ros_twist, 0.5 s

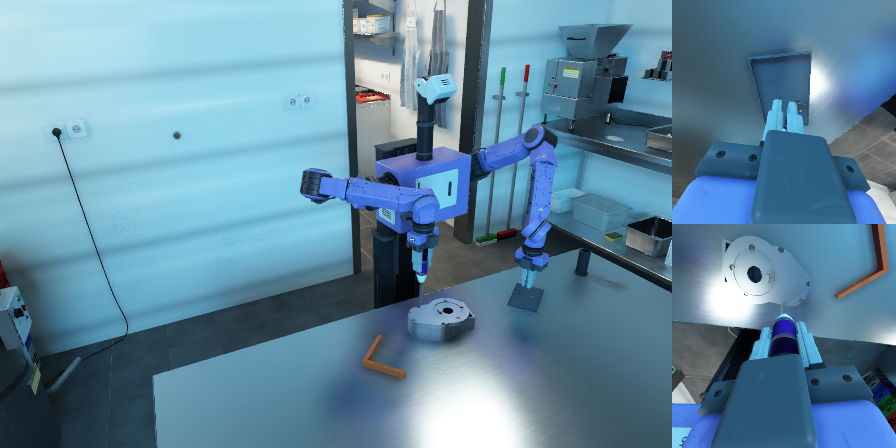R 396 -271 227, 0 1 -100, 22 -98 -1, 35. L 483 120 73, -2 2 -100, -97 -25 1, 9. Base. Camera 1367 -1051 964, -81 41 -43, 47 88 -5

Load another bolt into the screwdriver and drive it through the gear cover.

right_twist: {linear: {x: 0.000, y: 0.000, z: 0.000}, angular: {x: 0.00, y: 0.00, z: 0.00}}
right_gripper: {position: 0.025}
left_twist: {linear: {x: -0.004, y: 0.021, z: -0.031}, angular: {x: -0.49, y: 0.09, z: -1.34}}
left_gripper: {position: 0.009}
cmd_vel: {linear: {x: 0.000, y: 0.000}, angular: {z: 0.000}}
